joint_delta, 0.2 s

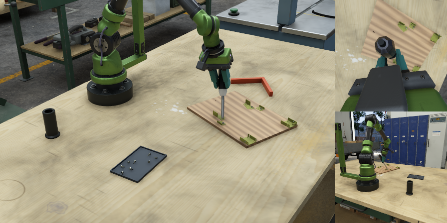R joints -21 21 -17 108 14 56 -134, 414 105 880, 10 28 -95, 96 23 17, 28. Camera 1064 -1059 1503, -53 70 -48, 80 59 -2

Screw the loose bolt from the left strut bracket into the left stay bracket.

R439485483533464425591472
